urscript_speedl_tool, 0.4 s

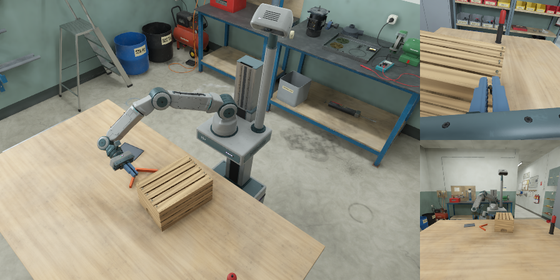R -343 1154 990, 71 25 -66, -62 -20 -75, 6. Base. Camera 1351, 1 68 73, 100 -2 0

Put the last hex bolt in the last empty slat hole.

speedl(in_tool([-0.009, 0.020, 0.061, -0.02, 0.15, 0.44]), a=5)
rq_move(255)
set_base([0.000, 0.000, 0.000])
